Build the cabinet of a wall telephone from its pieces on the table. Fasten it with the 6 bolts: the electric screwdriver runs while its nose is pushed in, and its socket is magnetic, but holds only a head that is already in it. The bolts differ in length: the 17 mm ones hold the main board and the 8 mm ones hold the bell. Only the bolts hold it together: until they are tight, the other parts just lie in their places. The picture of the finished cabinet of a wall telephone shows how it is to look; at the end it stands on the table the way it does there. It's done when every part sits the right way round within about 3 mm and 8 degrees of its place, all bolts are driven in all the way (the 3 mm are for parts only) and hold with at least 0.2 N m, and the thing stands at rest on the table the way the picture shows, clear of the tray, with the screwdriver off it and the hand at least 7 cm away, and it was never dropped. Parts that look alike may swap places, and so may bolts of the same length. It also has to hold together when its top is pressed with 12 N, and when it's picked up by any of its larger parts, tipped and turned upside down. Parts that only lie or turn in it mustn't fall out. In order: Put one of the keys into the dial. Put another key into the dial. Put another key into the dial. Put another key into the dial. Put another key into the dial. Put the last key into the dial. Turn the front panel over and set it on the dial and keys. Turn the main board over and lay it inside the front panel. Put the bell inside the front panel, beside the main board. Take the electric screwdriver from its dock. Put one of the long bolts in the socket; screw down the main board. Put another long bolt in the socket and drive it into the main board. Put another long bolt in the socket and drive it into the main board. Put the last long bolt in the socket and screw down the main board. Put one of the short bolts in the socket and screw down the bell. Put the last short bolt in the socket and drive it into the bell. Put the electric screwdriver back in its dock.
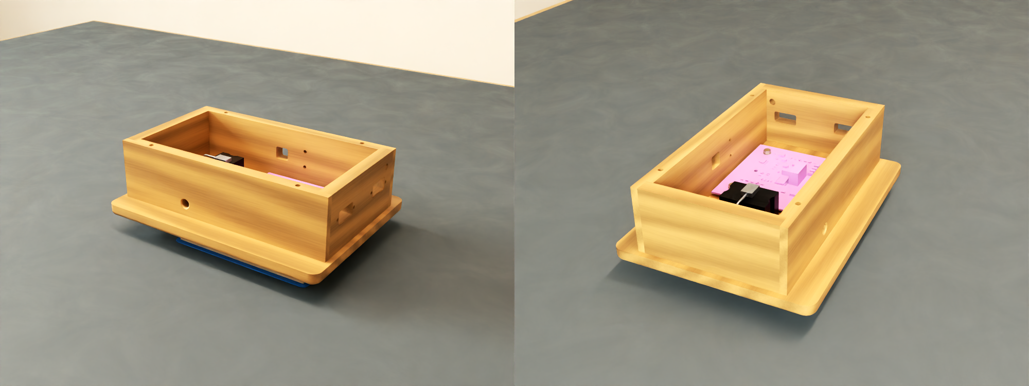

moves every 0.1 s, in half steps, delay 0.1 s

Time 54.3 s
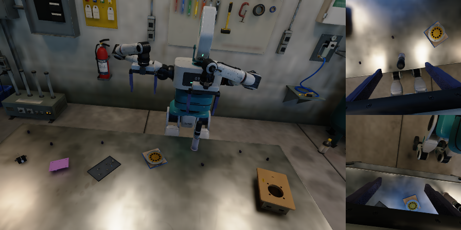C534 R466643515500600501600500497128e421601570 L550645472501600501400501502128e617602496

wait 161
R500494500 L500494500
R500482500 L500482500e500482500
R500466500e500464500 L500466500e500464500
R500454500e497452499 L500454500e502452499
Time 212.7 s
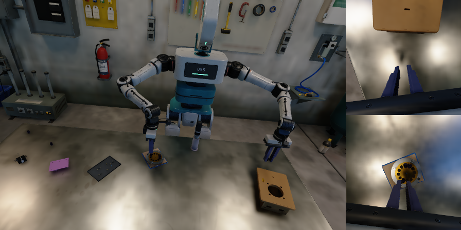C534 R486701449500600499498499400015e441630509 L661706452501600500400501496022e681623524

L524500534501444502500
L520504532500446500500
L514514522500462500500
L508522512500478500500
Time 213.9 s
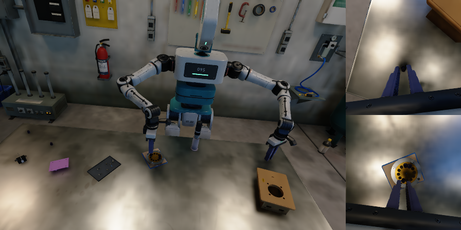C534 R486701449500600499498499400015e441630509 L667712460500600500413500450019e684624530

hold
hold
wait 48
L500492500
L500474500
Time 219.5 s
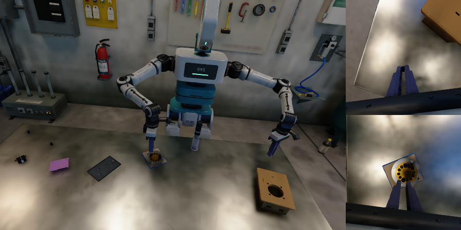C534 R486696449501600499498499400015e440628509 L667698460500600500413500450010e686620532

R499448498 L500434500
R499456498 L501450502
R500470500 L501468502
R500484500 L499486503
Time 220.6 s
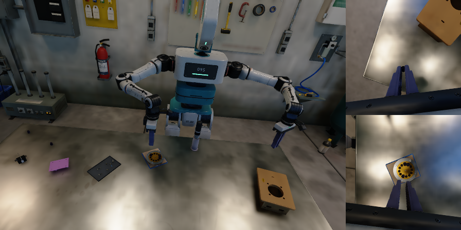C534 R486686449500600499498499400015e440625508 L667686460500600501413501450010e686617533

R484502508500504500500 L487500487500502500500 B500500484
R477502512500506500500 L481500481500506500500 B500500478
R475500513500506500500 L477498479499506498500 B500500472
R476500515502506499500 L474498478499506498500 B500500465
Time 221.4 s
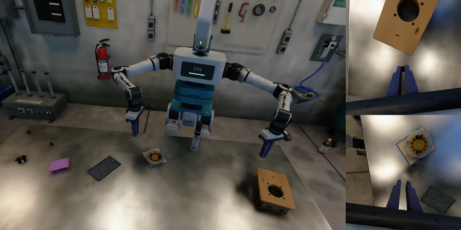C534 R459686468500600499474500403015e426624535 L637686437500600501404501472010e672620503

R483500518500506500500 L475500487498506501500e486496483 B500500438
R485500517e490490518 L476500489498506501500 B500500434
R486500516500504500500 L479498492499504498500 B500500430
R489500516500504500500 L480500494499504498500 B500500426
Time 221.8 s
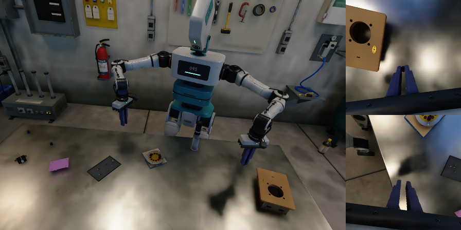C534 R438686492500600499454499411015e419624565 L605686422500600501400500494010e653619479

R491500515502504499500 L481502496500504500500 B500500423
R493500514 L483500496 B500500421
R495500510500502500500 L486500497498502501500 B500500419
R496500509 L490500499498502501500 B500500417
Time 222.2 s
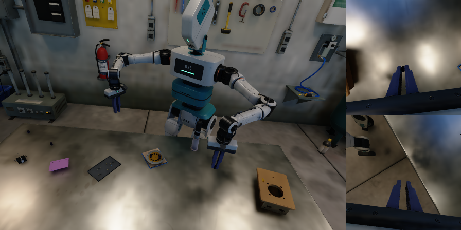C534 R419686529500600499430500428015e422623609 L558686413501600501403501523010e617620453

R498500508500502500500 L491500501500502500500 B500500417
R499500506 L494500502 B500500417
R499500503 L496500500 B500500416
B500500417
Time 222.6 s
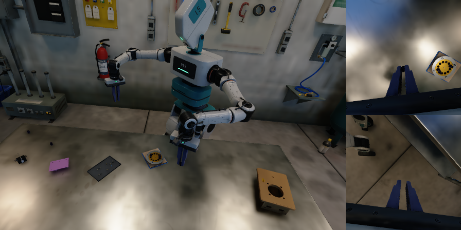C534 R412686566500600499414499449015e436622642 L516686418501600500412501548010e582620441

L500498500 B500500418
R501500497 L506500498 B500500420
R500500493 L508500497 B500500423
R498500489500498500500 L510500496500498500500 B500500426
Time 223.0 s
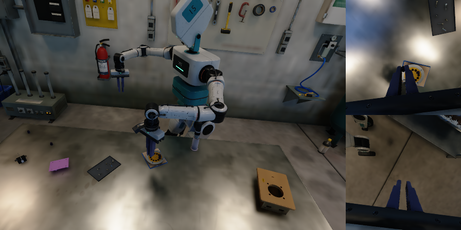C534 R414686598500600499405500470015e451622663 L483686430501600500425501566010e557620438

R497500488 L510500494 B500500429
R497500488500498500500 L513500491500498500500 B500500432
R497500488500496500500 L515500490501496502500 B500500437
R495500484 L516500488501496502500 B500500441
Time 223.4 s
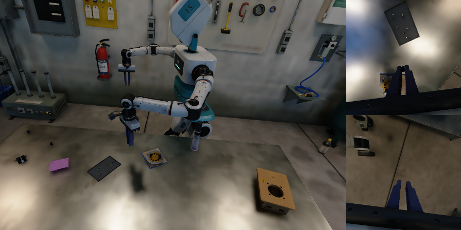C534 R423686628500600499400500492015e476623685 L452686449501600500442501581010e524620440

R493498481502496499500 L517500486500496500500 B500500446
R490498480502496499500 L518500484500496500500 B500500452
R489500479500496500500 L519500481500496500500 B500500458
R489500479501494502500 L520500480500494500500 B500500464
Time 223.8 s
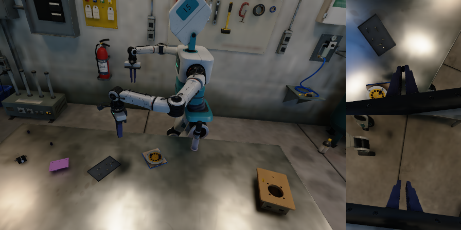C534 R430686645500600499400500505015e490624692 L437686463501600500452500588010e509619444

R488500477501494502500 L520500480500494500500 B500500470
R488500477500494500500 L519500478500494500500 B500500476
R487500475500494500500 L519500478 B500500482
R485500476500496500500 L520500475500496500500 B500500489
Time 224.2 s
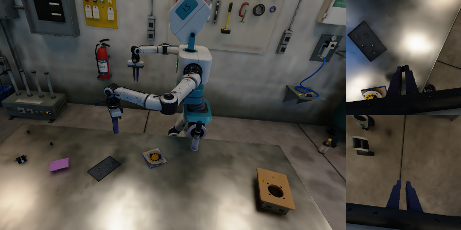C534 R434686650500600499400500509015e495624693 L432686469501600500456500590010e504619445

R484500475500494500500 L522500474500494500500
R485500476500494500500 L523500476500494500500 B505500499
R490500480500496500500 L519500481500494500500 B514500500
R492502488500498500500 L508502490 B525500500
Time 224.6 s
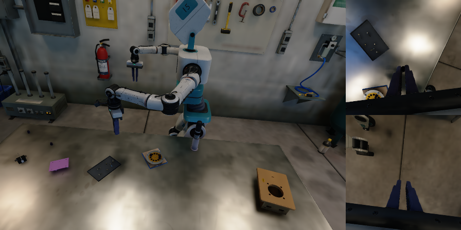C534 R432686647500600499400500506015e492625691 L435686466500600500454500589010e506618443

R494502494 L502502496 B534500500
B542500500
B550500500
B556500500
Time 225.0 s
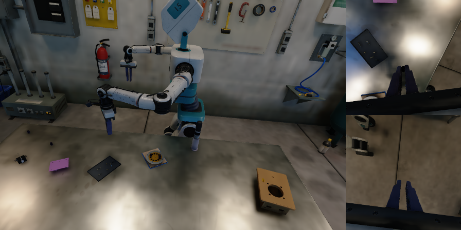C534 R414686646499600500400499506015e471625691 L419686465500600500453500588010e488617444

B561500500
B565500500
B567500500
B567500500
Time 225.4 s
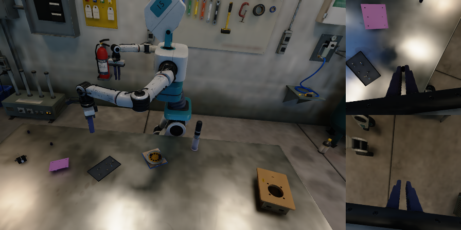C534 R390686648499600500400499506015e451625692 L396686467500600500453500588010e468617445

B566500500
R500500500 B564500500
B560500500
B554500500
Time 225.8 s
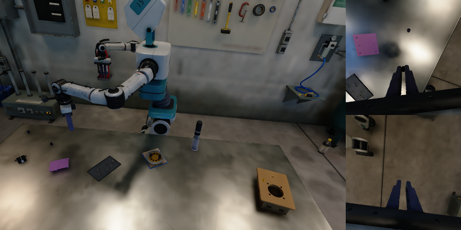C534 R361686650500600499400500506015e421625694 L366686468501600500453501588010e438617447

B547500500
B540500500
B531500500
B522500500
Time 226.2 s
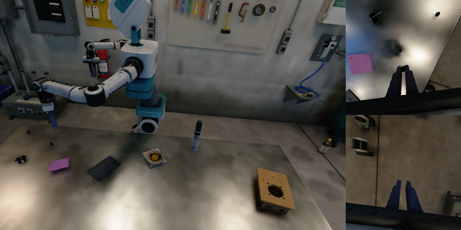C534 R338686651500600499400500506015e397625695 L343686470501600500453501588010e414617448

B512500500
B503500501
R500498496500498500500 L504500495 B499500506
R495498489500496500500 L511500488500498500500 B499500512
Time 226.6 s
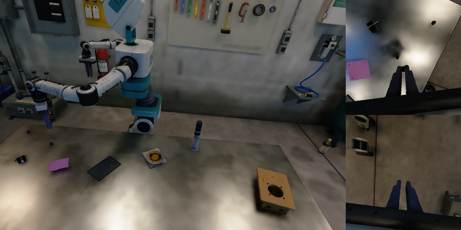C534 R333686651500600499400500505015e393625694 L339686470501600500453501588010e412617448

R490500480500496500500 L517500482500494500500 B501500519
R487502475500496500500 L522500479500494500500 B501500526
R486500474500494500500 L524500478500494500500 B501500533
R487498473501494502500 L525500477502494499500 B500500539
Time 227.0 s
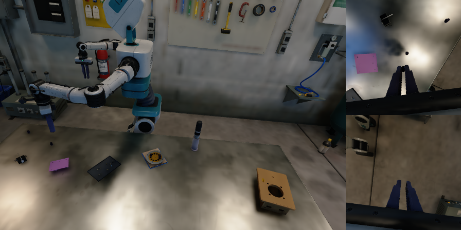C534 R327687638500600499400500495015e381625685 L351686458501600499444501583010e427616443

R490500473501494502500 L525500479502494499500 B500500545
R491500475500494500500 L524500482500494500500 B500500551
R492500477500494500500 L525500484500494500500 B500500556
R495500477500496500500 L525500487500496500500 B500500561
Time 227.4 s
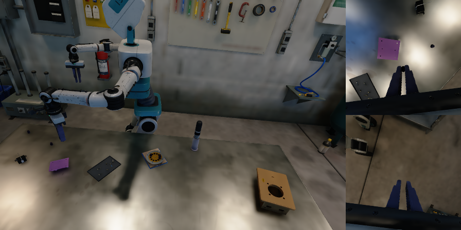C534 R319686616500600499402500479015e368625672 L372686443501600500431501573010e446615441

R498500478500496500500e492494484 L523500488500496500500 B500500565
R498500478498496501500 L522500490500496500500 B500500569
R499500479499496503500 L521500492500496500500 B500500573
R500500481501496502500 L520500494500496500500 B500500576
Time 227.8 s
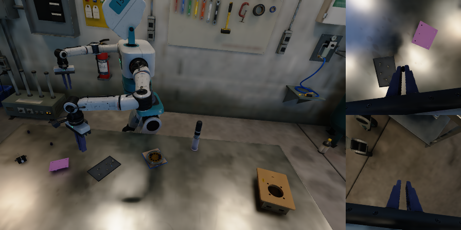C534 R314686584500600499410500457015e350625649 L405686427501600500416501555010e479613442

R499500484500496500500 L518500495 B500500579
R501500487 L515500498500498500500 B500500581
R502498489498498501500 L513500499500498500500 B500500582
R502498492 L510500501500498500500 B500500583
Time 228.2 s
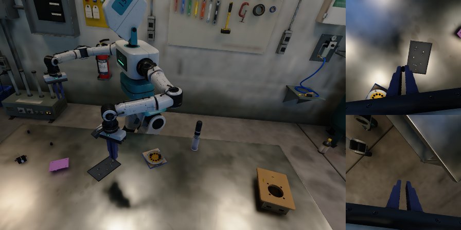C534 R319686541500600499426500432015e334625610 L453686419500600500404500528010e523612457

R501500494500498500500 L507500500 B500500584
B500500584
B500500583
L498500501 B500500581
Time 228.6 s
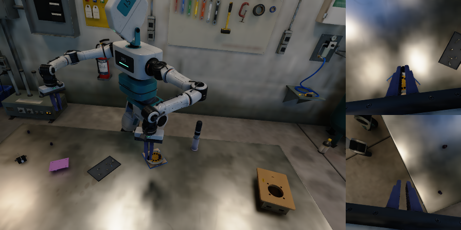C534 R332686511501600500444500417015e331625585 L490686422500600500400500505010e546612473

R498500504 L496500500 B500500579
R495500508498502501500 L492500498 B500500577
R494500509 L490498495502502499500 B500500574
R493500507500502500500 L488498493 B500500570
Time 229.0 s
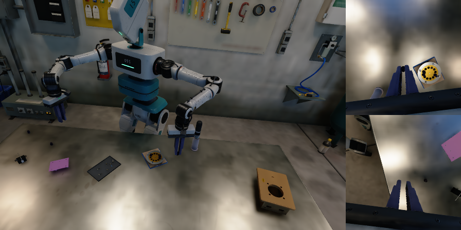C534 R354686481500600499468499405015e334625549 L530686437500600501402500478010e572612503

R491500508500504500500 L486500493500502500500 B500500566
R488500510500504500500 L485500491500504500500 B500500562
R486500511500504500500 L484500489500504500500 B500500558
R484500512500504500500 L482500487500504500500 B500500552
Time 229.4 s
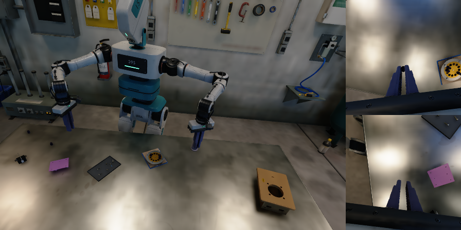C534 R371686466500600500484500401015e338625533 L552686451500600501407500463010e581613519

R481500512500504500500 L480500484499504498500 B500500546
R478500514500504500500 L478500481499506498500 B500500541
R478500514500506500500 L478500481500506500500 B500500535
R477500512500506500500 L478500481500506500500 B500500528
